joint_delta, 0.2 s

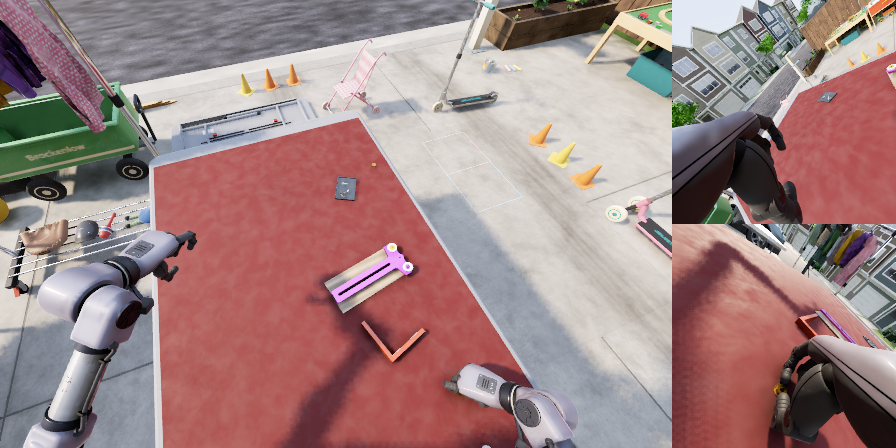R joints -32 36 109 66 -53 -65, 244 -333 760, 0 1 -100, 49 87 1, 5, tips 16 32 107, 22 60 107, 5 44 68, -11 40 60, -27 38 56. L joints 0 38 122 38 -63 -1, 509 361 1028, 26 0 -97, -91 35 -24, 26, tips 15 -18 108, 23 -75 110, 5 -43 74, -11 -40 66, -27 -37 60. Torso joints 528. Base. Head 0 58. Camera 229 0 1627, 53 0 -85, 0 -100 0

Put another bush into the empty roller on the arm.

R500500500500499501496t500503500i500497500m500500497r500501497l500500498 L500500500500500500501t500500500i500500500r500500500l500500500 E501500
